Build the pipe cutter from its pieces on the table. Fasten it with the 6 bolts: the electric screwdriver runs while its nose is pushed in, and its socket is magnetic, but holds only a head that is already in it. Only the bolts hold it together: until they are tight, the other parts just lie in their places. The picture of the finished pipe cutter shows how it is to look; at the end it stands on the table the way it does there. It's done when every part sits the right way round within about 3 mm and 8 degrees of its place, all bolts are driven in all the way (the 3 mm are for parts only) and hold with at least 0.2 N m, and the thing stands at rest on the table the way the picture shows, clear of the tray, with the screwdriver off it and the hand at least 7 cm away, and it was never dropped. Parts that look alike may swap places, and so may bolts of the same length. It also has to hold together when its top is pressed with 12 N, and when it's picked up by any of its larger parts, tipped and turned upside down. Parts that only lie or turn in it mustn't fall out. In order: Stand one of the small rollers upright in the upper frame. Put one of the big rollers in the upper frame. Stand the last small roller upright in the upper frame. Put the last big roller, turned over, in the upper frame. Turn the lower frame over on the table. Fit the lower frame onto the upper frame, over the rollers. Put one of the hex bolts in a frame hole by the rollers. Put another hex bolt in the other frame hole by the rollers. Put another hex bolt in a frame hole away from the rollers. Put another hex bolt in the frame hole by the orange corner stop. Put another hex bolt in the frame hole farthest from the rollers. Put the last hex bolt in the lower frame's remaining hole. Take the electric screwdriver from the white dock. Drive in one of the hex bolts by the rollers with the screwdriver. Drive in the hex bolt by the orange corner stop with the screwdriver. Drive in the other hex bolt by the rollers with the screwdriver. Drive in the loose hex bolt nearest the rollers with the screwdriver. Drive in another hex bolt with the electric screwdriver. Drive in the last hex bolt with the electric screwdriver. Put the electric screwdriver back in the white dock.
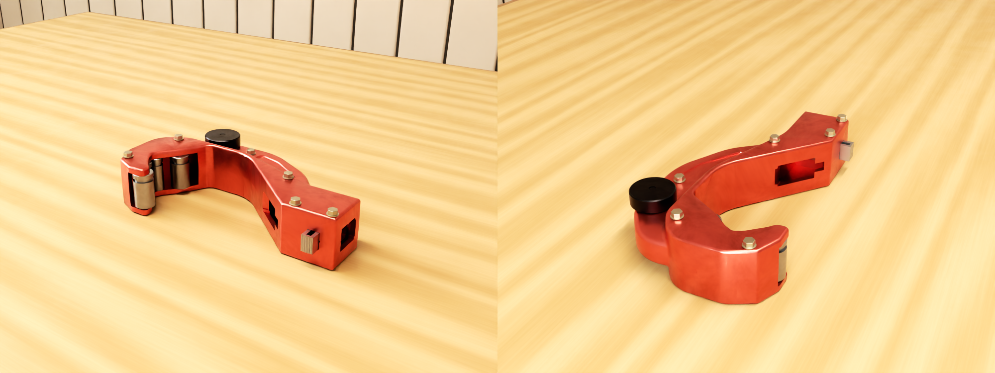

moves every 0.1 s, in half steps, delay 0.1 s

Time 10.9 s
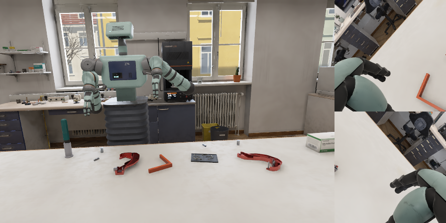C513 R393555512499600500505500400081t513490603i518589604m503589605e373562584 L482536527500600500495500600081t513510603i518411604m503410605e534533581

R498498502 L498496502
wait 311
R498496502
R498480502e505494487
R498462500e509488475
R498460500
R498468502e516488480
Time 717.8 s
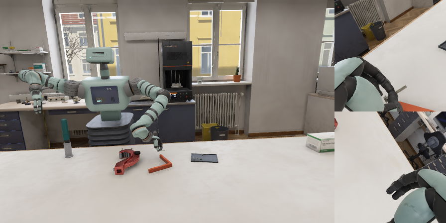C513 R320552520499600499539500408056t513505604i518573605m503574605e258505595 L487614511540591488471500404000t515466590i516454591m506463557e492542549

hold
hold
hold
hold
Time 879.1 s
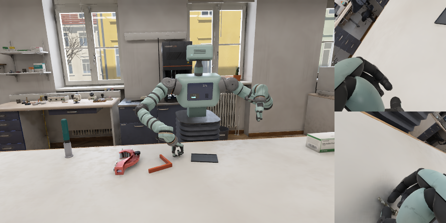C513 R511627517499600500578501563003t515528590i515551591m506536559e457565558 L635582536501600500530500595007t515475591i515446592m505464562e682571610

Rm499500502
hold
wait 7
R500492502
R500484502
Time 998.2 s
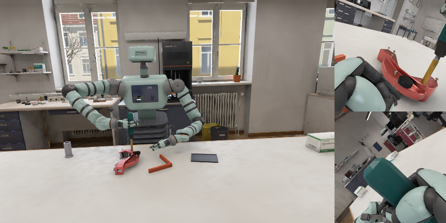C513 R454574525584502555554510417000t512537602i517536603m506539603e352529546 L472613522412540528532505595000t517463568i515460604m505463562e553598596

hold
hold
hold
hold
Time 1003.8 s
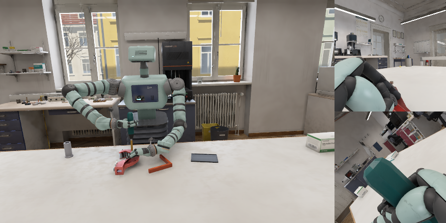C513 R454573525584502555554510417000t512537602i517536603m506539603e352529546 L443615493413550504533551580000t517463568i514459605m505463562e518597574

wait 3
R500502500
Li500499500
hold
hold
Li500504499
hold
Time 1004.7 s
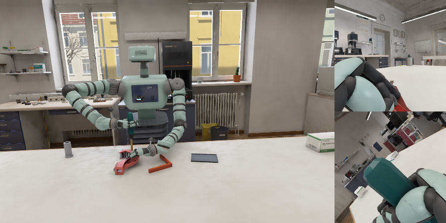C513 R454574525584502555554510417000t512537602i517536603m506539603e352529546 L444615493414550503532550580000t517463568i515458605m505463562e519597574

hold
Li500502499
Li500503498
hold
Li500501499
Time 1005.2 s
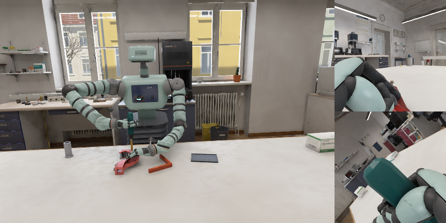C513 R454574525584502555554510417000t512537602i517536603m506539603e352529546 L443615493413550503532550580000t517463568i514459605m505463562e519597574

Li501505498
Li501506498
Li501508497
Rt512524487 Li501508497
Li501509496
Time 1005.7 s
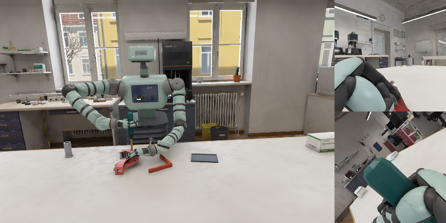C513 R454574525584502555554510417000t512537602i517536603m506539603e352529546 L443615493413550503532550580000t517463568i514459604m505463562e519597574

Li501506497
Li501507497
hold
Li502512495
Li502509496
Li502511495
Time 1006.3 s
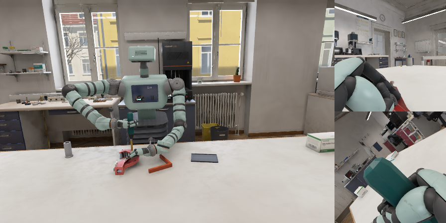C513 R454574525584502555554510417000t512537602i517536603m506539603e352529546 L443615492413550503532550580000t517463568i515460604m505463562e518597574

Li501512494
hold
hold
Li502511494
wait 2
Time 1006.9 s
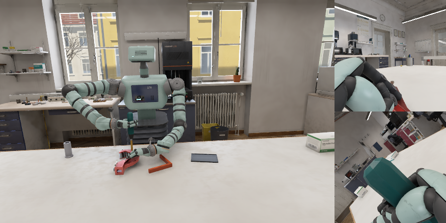C513 R454574525584502555554510417000t512537602i517536603m506539603e352529546 L443615492413550503532550580000t517463568i515462604m505463562e518597574

Li502510495
Rt513524487
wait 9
R502498502
R502490502
R502478500
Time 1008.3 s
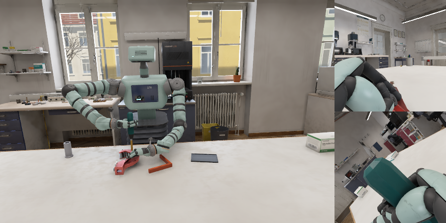C513 R454573525584502555554510417000t512537602i517536603m506539603e352529546 L443614492413550503532550580000t517463568i515462603m505463562e518597574

R504464496
R508456485 Li502510495
R524468461
R540486439
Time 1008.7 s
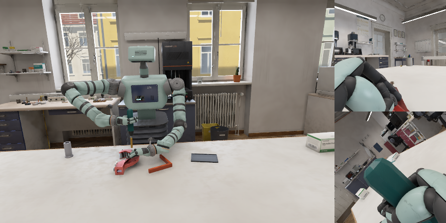C513 R454567523584501554554510416000t512537602i517536603m506539603e352525546 L443614492413550503532550580000t517463568i515462603m505463562e519597574

R544500437 Li503511495
R535508452498502500500
R520516476 Li503511494
R505520493
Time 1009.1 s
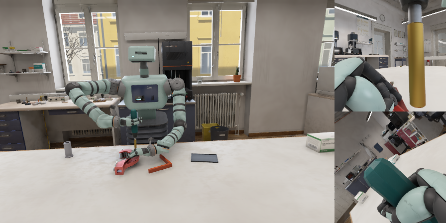C513 R462567511584501555555510417000t512537602i517536603m506539603e362526540 L443614492413550503532550580000t517463568i515463603m505463562e518597574

R500516500 Li503510495
R500508500
hold
hold
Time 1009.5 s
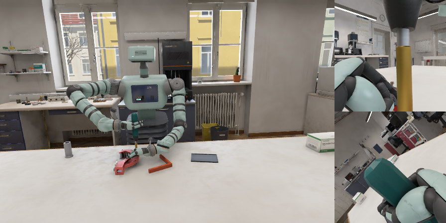C513 R462571510584501554554509416000t512537602i517536603m506539603e363530539 L443614492413550503532550580000t517463568i515463603m505463562e519597574

hold
hold
hold
hold
hold
hold
hold
hold
hold
Rt513524486
hold
hold
hold
Rt513524487
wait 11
R502498502
R501500506
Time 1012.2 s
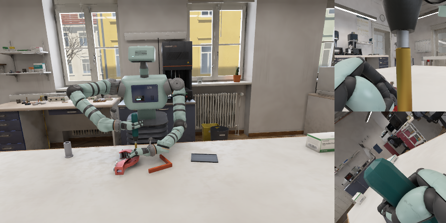C513 R462571510584501554554509416000t512537602i517536603m506539603e363530539 L443614492413550503532550580000t517463568i515463603m505463562e519597574

R499502506
R498502504
R500502502
hold
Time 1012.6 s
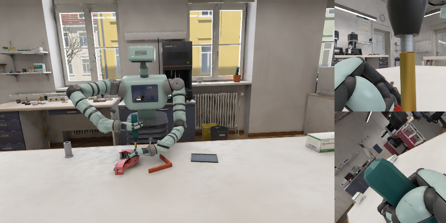C513 R462572510584501554554509416000t512537602i517536603m506539603e362530539 L443614492413550503532550580000t517463568i515463603m505463562e519597574

hold
hold
hold
hold
hold
hold
Ri498478484
hold
hold
Rt514524486
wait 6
Rt514525486
hold
hold
hold
hold
hold
R502498502
R502500504
R500502504
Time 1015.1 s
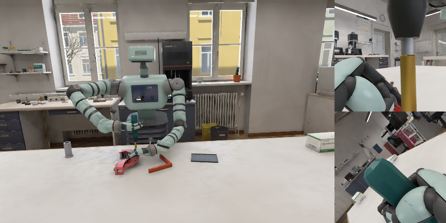C513 R462573510584501554554509416000t512537602i517536603m506539603e363531539 L443614492413550503532550580000t517463568i515463603m505463562e519597574

R500502502
R502504500
R504506500
R502506500
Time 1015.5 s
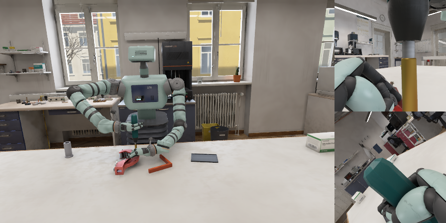C513 R462574511584501554554509416000t512537602i517536603m506539603e363531539 L443614492413550503532550580000t517463568i515463603m505463562e518597574

R500506502
R500506502
R502506500
R502506500
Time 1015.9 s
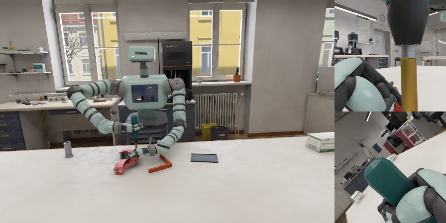C513 R462574511584502554554509416000t512537602i517536603m506539603e363532539 L443614492413550503532550580000t517463568i515463604m505463562e518597574

hold
hold
R500502502
hold
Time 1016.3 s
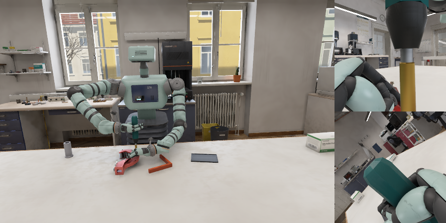C513 R462575510584502554554509416000t512537602i517536603m506539603e363532539 L443614492413550503532550580000t517463568i515463603m505463562e518597574

R500502502
R498502502
R498504502
hold
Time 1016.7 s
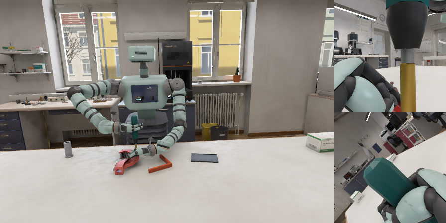C513 R462575510584502554554509416000t512537602i517536603m506539603e363532539 L443614492413550503532550580000t517463568i515463603m505463562e518597574

R502504502
Li502511494
hold
R500504502
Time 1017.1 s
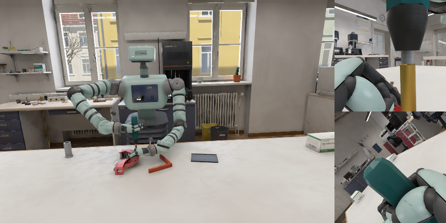C513 R462575511584502554554509416000t512537602i517536603m506539603e363532539 L443614492413550503532550580000t517463568i515463603m505463562e518597574

hold
R500504500
R500506500
hold
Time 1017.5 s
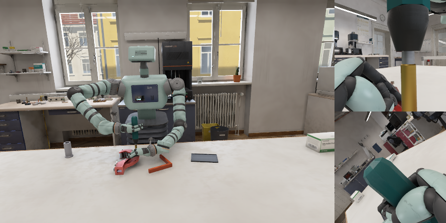C513 R462576510584502554554509416000t512537602i517536603m506539603e363532539 L443615492413550503532550580000t517463568i516463603m505463562e518597574

hold
R500504502
R500504504
Li502510495
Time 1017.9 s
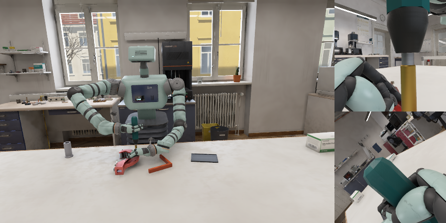C513 R462576510584502554554509416000t512537602i517536603m506539603e363533539 L443615492413550503532550580000t517463568i516463603m505463562e519597574

R502504502
hold
R500506500 L502508504
hold
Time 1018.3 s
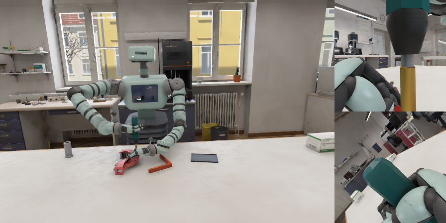C513 R462576511584502554554509416000t512537602i517536603m506539603e363533539 L443614492413550503532550580000t517463568i515463603m505463562e518597574

hold
hold
R500506502
hold
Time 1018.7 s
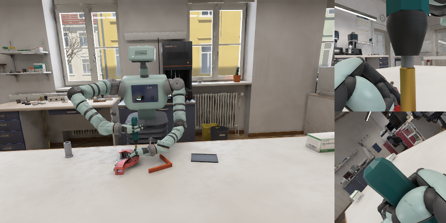C513 R462576511584502554554509416000t512537602i517536603m506539603e363533539 L443614492413550503532550580000t517463568i515463603m505463562e519597574

R500508502i498478485
hold
R502496500500500502500 L502498500500500500500
R500496500500500500500i498477484
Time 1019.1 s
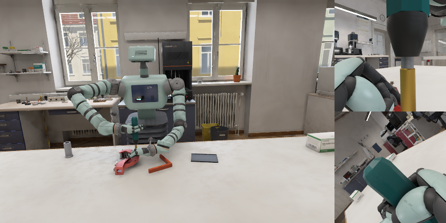C513 R462577511584502554554509416000t512537602i517536603m506539603e363533539 L443614493413550503532550580000t517463568i515463603m505463562e518597574

hold
hold
hold
hold
